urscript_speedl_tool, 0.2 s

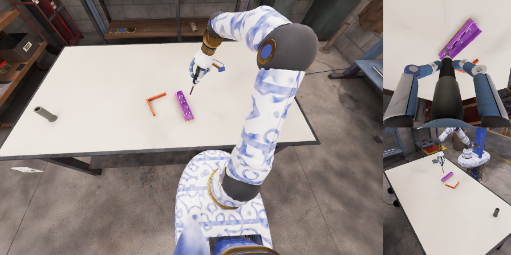R 26 500 562, -27 96 3, -84 -22 -49, 23, tips 0 -19 146, 17 9 146, -16 10 146. Base. Camera 700, 0 88 48, 100 0 0

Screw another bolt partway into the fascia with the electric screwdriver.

speedl(in_tool([0.053, -0.046, -0.023, 0.17, 0.01, 0.67]), a=5)
rq_move(241)
set_thumb([0.000, 0.000, 0.000])
set_index([0.000, 0.000, 0.000])
set_middle([0.000, 0.000, 0.000])
set_base([0.000, 0.000, 0.00])
